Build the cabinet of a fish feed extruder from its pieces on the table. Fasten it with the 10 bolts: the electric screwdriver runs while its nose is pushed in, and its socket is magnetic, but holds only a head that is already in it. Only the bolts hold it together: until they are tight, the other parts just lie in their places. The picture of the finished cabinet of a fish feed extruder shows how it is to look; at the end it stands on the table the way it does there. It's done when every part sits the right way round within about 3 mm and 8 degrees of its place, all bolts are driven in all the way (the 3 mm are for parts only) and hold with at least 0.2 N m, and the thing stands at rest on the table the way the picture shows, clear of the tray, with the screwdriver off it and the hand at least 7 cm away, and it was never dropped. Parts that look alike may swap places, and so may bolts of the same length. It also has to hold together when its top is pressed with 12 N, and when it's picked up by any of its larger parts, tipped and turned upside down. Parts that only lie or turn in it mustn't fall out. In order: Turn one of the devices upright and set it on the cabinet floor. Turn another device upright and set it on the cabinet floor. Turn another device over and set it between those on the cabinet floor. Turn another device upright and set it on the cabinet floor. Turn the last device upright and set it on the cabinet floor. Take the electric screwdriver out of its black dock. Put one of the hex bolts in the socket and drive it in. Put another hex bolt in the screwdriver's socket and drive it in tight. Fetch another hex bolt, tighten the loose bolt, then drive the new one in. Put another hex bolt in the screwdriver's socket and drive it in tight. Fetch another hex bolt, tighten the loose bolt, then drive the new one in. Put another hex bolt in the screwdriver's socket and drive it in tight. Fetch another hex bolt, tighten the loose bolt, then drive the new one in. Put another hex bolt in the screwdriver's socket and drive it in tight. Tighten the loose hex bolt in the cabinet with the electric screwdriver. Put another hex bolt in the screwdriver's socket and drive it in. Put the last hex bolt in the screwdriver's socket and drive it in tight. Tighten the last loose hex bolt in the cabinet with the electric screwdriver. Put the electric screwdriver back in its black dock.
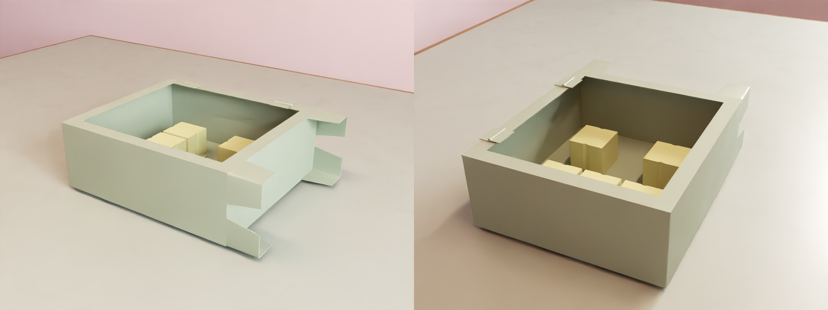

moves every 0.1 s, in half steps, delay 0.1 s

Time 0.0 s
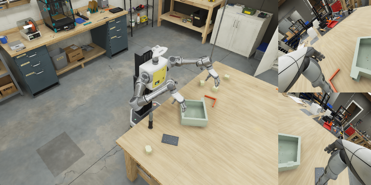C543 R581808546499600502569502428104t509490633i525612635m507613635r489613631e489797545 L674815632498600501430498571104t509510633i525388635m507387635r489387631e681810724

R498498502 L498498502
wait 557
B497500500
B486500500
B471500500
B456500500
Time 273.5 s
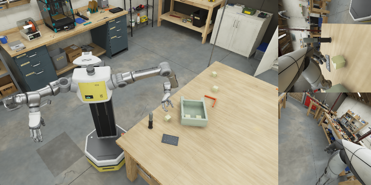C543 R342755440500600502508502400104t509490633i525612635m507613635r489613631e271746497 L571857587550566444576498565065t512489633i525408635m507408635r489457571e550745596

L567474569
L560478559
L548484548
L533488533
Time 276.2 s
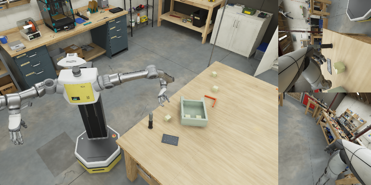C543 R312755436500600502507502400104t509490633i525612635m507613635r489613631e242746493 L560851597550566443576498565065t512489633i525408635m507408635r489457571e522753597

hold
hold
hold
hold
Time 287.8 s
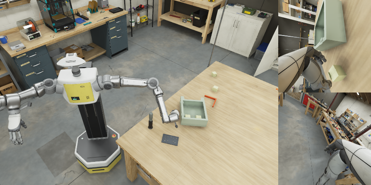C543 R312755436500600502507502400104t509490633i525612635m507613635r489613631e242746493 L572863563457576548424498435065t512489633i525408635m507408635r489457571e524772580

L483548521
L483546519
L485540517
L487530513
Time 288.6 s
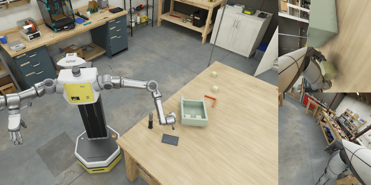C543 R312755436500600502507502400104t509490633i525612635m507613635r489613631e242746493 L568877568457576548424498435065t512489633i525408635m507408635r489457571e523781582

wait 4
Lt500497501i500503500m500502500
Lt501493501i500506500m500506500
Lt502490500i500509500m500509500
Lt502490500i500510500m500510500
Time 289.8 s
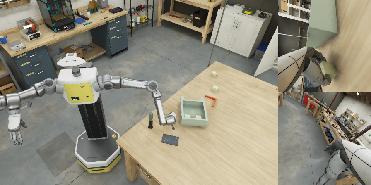C543 R312755436500600502507502400104t509490633i525612635m507613635r489613631e242746493 L568877568457576548424498435045t513481635i526419636m507419636r489457571e523781582

Lt504458485i498519495m499518493r500500497
Lt504460486i498520495r500500497
Lt504459485i498522495m499521493r500500497
Lt504459485r500500497
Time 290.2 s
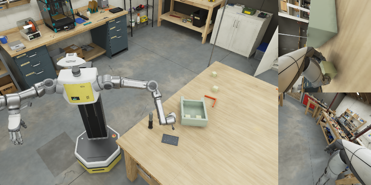C543 R312755436500600502507502400104t509490633i525612635m507613635r489613631e242746493 L568877568457576548424498435042t514478634i525420635m507419635r489457567e523781582

Lt504459485r500499497
Lt504459485m500521493r500499497
Lt504459485r500499497
Lt504459485
Lt504459485r500499498
Lt504459485
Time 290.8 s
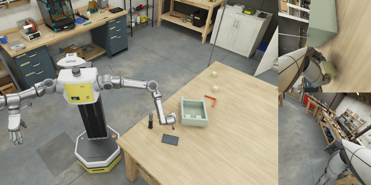C543 R312755436500600502507502400104t509490633i525612635m507613635r489613631e242746493 L568877568457576548424498435042t514478634i525420635m507419635r489455561e523781582

Lt504459485r500498499
Lt504459485
Lt503459485
Lt503459485
Lt503459485
Lt503459485
L498490502t503459485
L500480502500502500500t503459485
L512462506504512502500t503459485
L523444513508524504500t503459485
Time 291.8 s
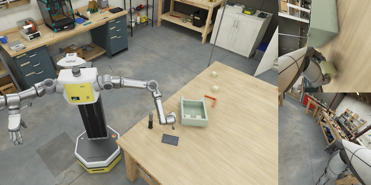C543 R313755436500600502507502400104t509490633i525612635m507613635r489613631e242746493 L568876568458576548424498436042t514478634i525420635m507419635r489453560e523779582

L541430522514536507500t503459485
L551426526520544509500t503459485
L557428526526550511500t503459485
L557436522529550513500t503459485
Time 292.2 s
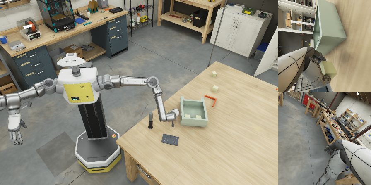C543 R312755436500600502507502400104t509490633i525612635m507613635r489613631e242746493 L576863573467569564411500455042t514478634i525420635m507419635r489453560e524769583

L555444518531550513500t503459485
L551452516534550511500t503459485
L547458516536548511500t503459485
L545466514538546512500t503459485
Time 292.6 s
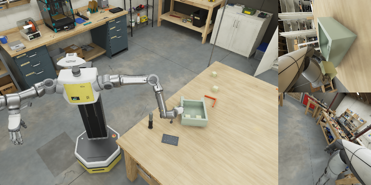C543 R313755436500600502507502400104t509490633i525612635m507613635r489613631e242746493 L588851577489550586401497489042t514478634i525420635m507420635r489453560e525763584

L544474510540544512500t503459485
L542482504542542512500t503459485
L536486499544540512500t503459485
L532486497546540510500t503459485
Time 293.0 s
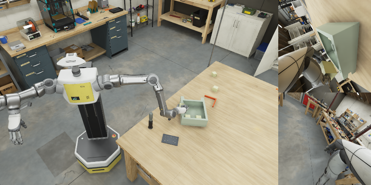C543 R312755436500600502507502400104t509490633i525612635m507613635r489613631e242746493 L598845580514524596403486518042t514478634i525420635m507420635r489453560e525763584

L528484495548538510500t503459485
L526482491548536508500t503459485
L523482487548534508500t502459485
L521484483550534506500t502459485
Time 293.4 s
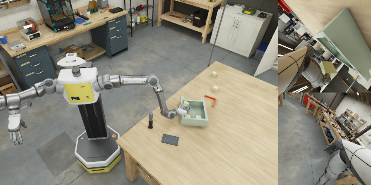C543 R312755436500600502507502400104t509490633i525612635m507613635r489613631e242746493 L606841579539494592412470536042t514478634i525420635m507420635r489453560e524766584

L517486481552532506500t502459485
L513484479552532504500t502459485
L509482476554530504500t502459485
L505482476554530502500t502459485
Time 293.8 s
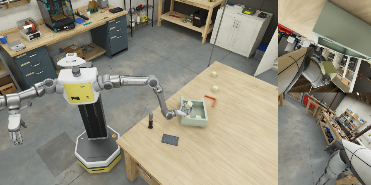C543 R313755436500600502507502400104t509490633i525612635m507613635r489613631e242746493 L611836575559466573422452541042t514478634i525420635m507420635r489453560e524769584

L501482474554528500500t502459485
L501482472554526498500t502459485
L497482470554526498500t502459485
L493482468554526498500t502459485
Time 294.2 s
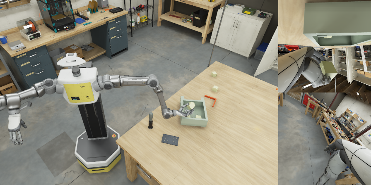C543 R312755436500600502507502400104t509490633i525612635m507613635r489613631e242746493 L613832568571443541430436533042t514478634i525420635m507420635r489453560e524769584

L489482470556524496500t502459485
L487482469556524492500t502459485
L483484469554524492500t502459485
L479488469554524490500t502459485
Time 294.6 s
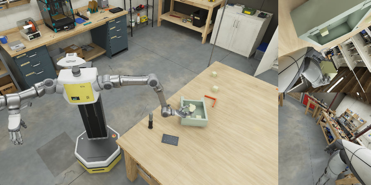C543 R312755436500600502507502400104t509490633i525612635m507613635r489613631e242746493 L612828560574433503433428518042t514478634i525420635m507420635r489453560e524766585

L475494471555524488500t502459485e500488494
L473498471555524488500t502459485
L471502471555522486500t502459485
L467508475555522486500t502459485
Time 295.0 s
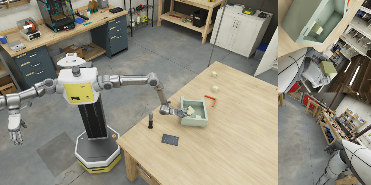C543 R312755436500600502507502400104t509490633i525612635m507613635r489613631e242746493 L607826551566434464430429501042t514478634i525420635m507420635r489453560e525764584

L465514479553524484500t502459485
L465518481553526484500t502459485
L463526484553526482500t502459485
L460530490553526480500t502459485
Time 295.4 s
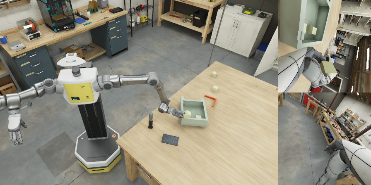C543 R312755436500600502507502400104t509490633i525612635m507613635r489613631e242746493 L600829544551449431422439488042t514478634i525420635m507420635r489453560e525762584

L456534494551526480500t502459485
L456532496549526480500t501459485
L454536502549526478500t501459485
L454540506549528476500t501459485
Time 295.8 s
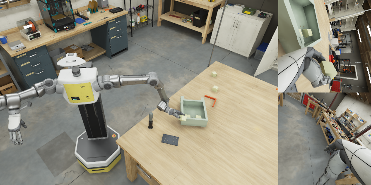C543 R313755436500600502507502400104t509490633i525612635m507613635r489613631e242746493 L591837541530474408412456483042t514478634i525420635m507420635r489453560e524763585

L451552512549530476500t501459485
L451562514547530478500t501459485
L449568520547530476500t501459485
L451568526545532476500t501459485
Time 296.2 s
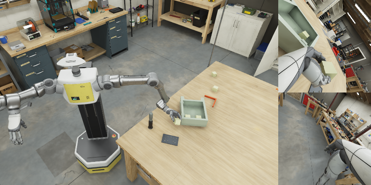C543 R312755436500600502507502400104t509490633i525612635m507613635r489613631e242746493 L580849541508504400403477491042t514478634i525420635m507420635r489453560e524766586

L453566534545534476500t501459485i499521495
L454566538543532476500t501459485
L463560532535528479500t501459485e498530494
L471556525525520485500t501459485
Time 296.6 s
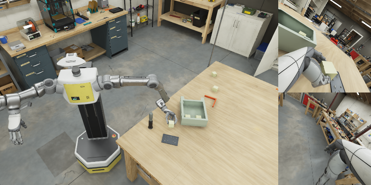C543 R313755436500600502507502400104t509490633i525612635m507613635r489613631e242746493 L569865547490536407401495509042t514478634i526420635m507420635r489453560e524771587

L483542513514512493500t501459485
L490530508t501459485
L494516504t501459485
L496506502t501459485
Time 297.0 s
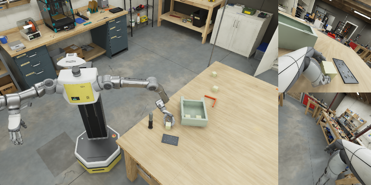C543 R313755435500600502507502400104t509490633i525612635m507613635r489613631e242746493 L565876550483548414402500519042t514478634i526420635m507420635r489453560e523778586

Lt501459485
L498502502t501459485
Lt501459485
Lt501459485
Lt501459485
Lt501459485
Lt501459485
Lt501459485
Lt501459485
Lt501459485
Lt501459485
Lt501459485
Lt501459485
Lt502459485
Lt502459485
Lt502459485
Lt502459485
Lt502459485
Lt502459485
Lt502459485
Lt502459485
Lt502459485
Lt502459485
Lt502459485i497522494
Lt502459485
Lt502459485
Lt502459485
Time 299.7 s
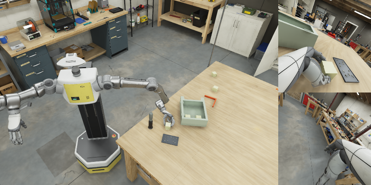C543 R312755436500600502507502400104t509490633i525612635m507613635r489613631e242746493 L565876550483548414402500519042t514477634i526420635m508419635r489453560e523779586

Lt502459485
Lt502459485
Lt502459485
Lt502459485
Lt502459485
Lt502459485
Lt502459485
Lt502459485
Lt502459485
Lt502459485
Lt502459485
Lt502459485
Lt502459485
Lt502459485
Lt502459485
Lt502459485
Lt502459485
Lt502459485m499520494
Lt502459485
Lt502459485
Lt502460485
Lt502460485
Lt502460485
Lt502460485
Lt502460485
Lt502460485
Lt502460485m498521493
Lt502460485
Lt502460485
Lt502460485
Lt502460485
Lt502460485
Lt502460485
Lt502460485
Lt502460485
Lt502460485
Lt502460485
Lt502460485
Lt502460485
Lt502460485
Lt502460485
Lt502460485
Lt502460485
Lt502460485
Lt502460485
Lt502460485
Lt501460485
Lt501460485
Lt501460485
Lt501460485
Lt501460485
Lt501460485
Lt501460485
Lt501460485
Lt501460485
Lt501460485
Lt501460485
Lt501460485
Lt501460485
Lt501460485
Lt501460485
Lt501460485
Lt501460485
Lt501460485
Lt501460485
Lt501460485
Lt501460485
Lt501460485
Lt501460485
Lt501460485
Lt500461486i498521494m500520493
Lt500462487i498521495m500519494
Lt499480495i499511498m499510497
Lt500499500i499500500m499500500
Lt500501500m499500500
Li500499500m499500500
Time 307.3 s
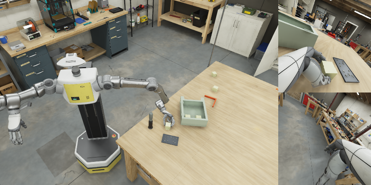C543 R312755436500600502507502400104t509490633i525612635m507613635r489613631e242746493 L565876550483548414402500519045t514479634i526418635m507418635r489453560e523779586

Lm499500500
L498498502500500498500t500500499i500499500m500499500
Lt499505500i500495500m500494500r500501502
L498498502500500500500t499509500i500491500m500492500r500502505
